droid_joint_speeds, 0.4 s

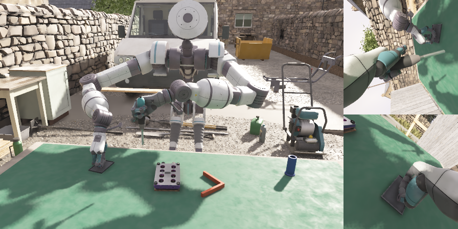R joints 75 63 -64 101 42 -50 47, 762 -382 6, 3 0 -100, 100 1 3, 0, tips 24 49 133, 28 65 135, 9 55 82. L joints 101 25 -72 91 84 -27 -85, 861 -177 306, 82 -43 -39, 45 89 -3, 0, tips 85 -118 97, 30 -39 89, 7 -40 73. Torso joints 426. Base. Camera 1878 126 689, -94 -12 -33, -13 99 0

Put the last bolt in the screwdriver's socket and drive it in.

[0.00, 0.05, 0.02, 0.17, -0.15, 0.08, -0.10, 1.00, 0.000, 0.000, 0.000, 0.000, 0.000, 0.000, 0.000, 0.000, 0.000, 0.03, 0.02, -0.01, 0.01, -0.21, 0.00, 0.22, 1.00, 0.000, 0.000, 0.000, 0.000, 0.000, 0.000, 0.000, 0.000, 0.000, 0.000, 0.000, 0.000, 0.000]
